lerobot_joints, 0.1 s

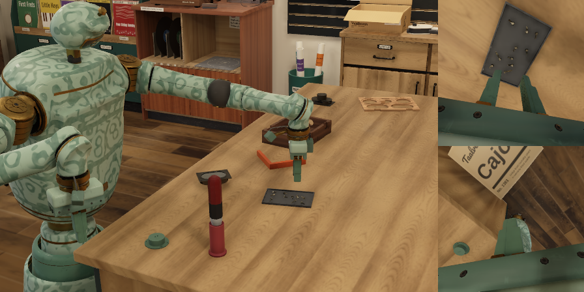R joints 74 76 -49 115 137 -131 -66, 438 -401 178, 0 0 -100, -50 -86 0, 0. L joints 88 25 -66 46 106 -115 -99, 671 286 80, 0 1 -100, -43 90 1, 32. Torso joints 229. Base. Camera 1281 -1274 855, -45 81 -38, 88 48 -3
{"right_j1.pos": 73.9, "right_j2.pos": 76.2, "right_j3.pos": -49.2, "right_j4.pos": 114.7, "right_j5.pos": 136.6, "right_j6.pos": -131.2, "right_j7.pos": -66.3, "right_grip.pos": 0, "left_j1.pos": 88.3, "left_j2.pos": 24.7, "left_j3.pos": -65.7, "left_j4.pos": 45.9, "left_j5.pos": 105.6, "left_j6.pos": -114.6, "left_j7.pos": -99.0, "left_grip.pos": 29, "t1.pos": 228.9, "forward.pos": 0.0, "left.pos": 0.0, "turn_left.pos": 0.0}

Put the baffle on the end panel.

{"right_j1.pos": 74.0, "right_j2.pos": 76.2, "right_j3.pos": -49.3, "right_j4.pos": 114.8, "right_j5.pos": 136.7, "right_j6.pos": -131.4, "right_j7.pos": -65.9, "right_grip.pos": 0, "left_j1.pos": 88.2, "left_j2.pos": 24.8, "left_j3.pos": -65.6, "left_j4.pos": 46.0, "left_j5.pos": 105.6, "left_j6.pos": -114.5, "left_j7.pos": -99.1, "left_grip.pos": 29, "t1.pos": 228.9, "forward.pos": 1.0, "left.pos": 40.4, "turn_left.pos": 0.0}
